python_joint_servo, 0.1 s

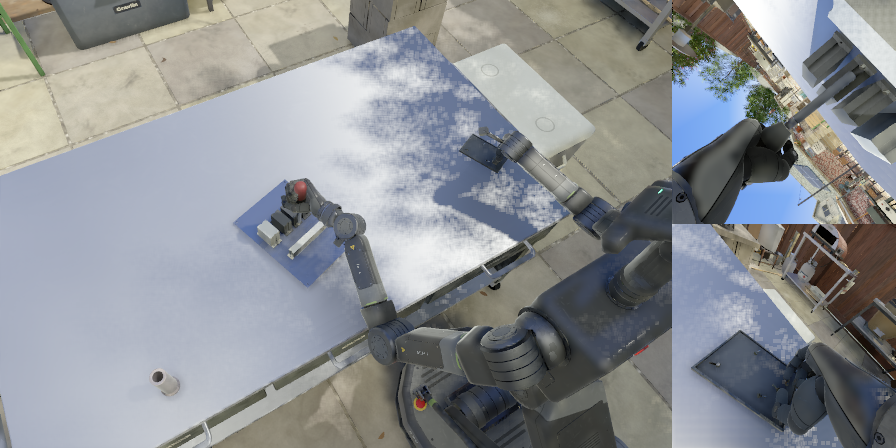R joints 38 27 -26 86 -1 -95 78, 572 -351 18, 9 1 -100, 47 -88 3, 6, tips 18 32 107, 18 62 108, 7 43 74, -10 40 66, -22 39 60. L joints 36 19 -13 83 -32 -41 -40, 686 400 170, 50 86 -4, -86 50 8, 0, tips 35 -63 103, 20 -36 71, 5 -35 70, -9 -30 65, -21 -29 64. Torso joints 256. Base. Camera 28 654 1244, 41 -28 -87, -50 -86 4
right.servo_j([0.664, 0.474, -0.447, 1.499, -0.017, -1.658, 1.356])
right.gripper.move(0.006)
right.move_thumb(0.018, 0.032, 0.107)
right.move_index(0.018, 0.062, 0.108)
right.move_middle(0.007, 0.043, 0.074)
right.move_ring(-0.010, 0.040, 0.066)
right.move_little(-0.022, 0.039, 0.060)
left.servo_j([0.620, 0.339, -0.228, 1.444, -0.559, -0.713, -0.701])
left.gripper.move(0.000)
left.move_thumb(0.035, -0.063, 0.103)
left.move_index(0.020, -0.036, 0.071)
left.move_middle(0.005, -0.035, 0.070)
left.move_ring(-0.009, -0.030, 0.065)
left.move_little(-0.021, -0.029, 0.064)
torso.move(0.256)
base.move(0.000, 0.000, 0.000)

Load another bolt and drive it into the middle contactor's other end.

right.servo_j([0.653, 0.460, -0.461, 1.461, -0.041, -1.612, 1.372])
right.gripper.move(0.005)
right.move_index(0.018, 0.061, 0.108)
right.move_middle(0.006, 0.043, 0.074)
right.move_ring(-0.010, 0.040, 0.065)
right.move_little(-0.021, 0.039, 0.060)
left.servo_j([0.657, 0.372, -0.241, 1.522, -0.458, -0.804, -0.781])
left.move_thumb(0.034, -0.065, 0.102)
left.move_index(0.022, -0.043, 0.056)
left.move_middle(0.005, -0.045, 0.056)
left.move_ring(-0.010, -0.041, 0.055)
left.move_little(-0.022, -0.041, 0.046)
